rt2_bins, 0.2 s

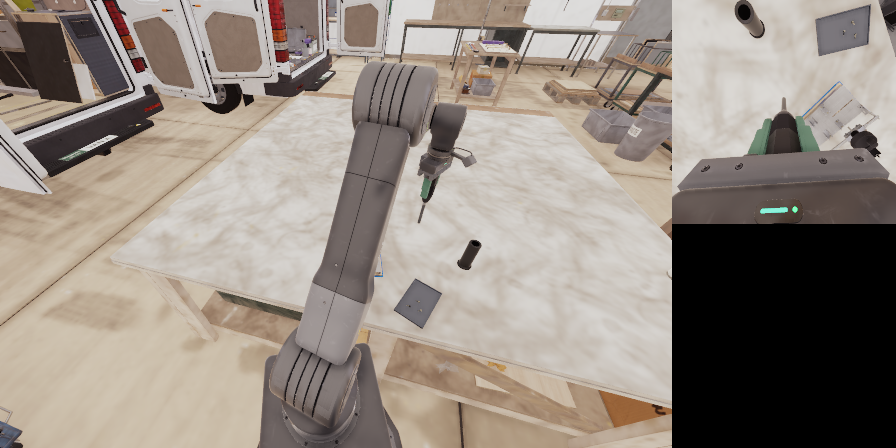R 529 -387 262, 0 0 -100, -59 81 0, 32. Base. Camera -86 -13 736, 73 -10 -68, -13 -99 0

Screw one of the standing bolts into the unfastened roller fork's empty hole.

0 144 149 119 128 128 160 255 128 128 128
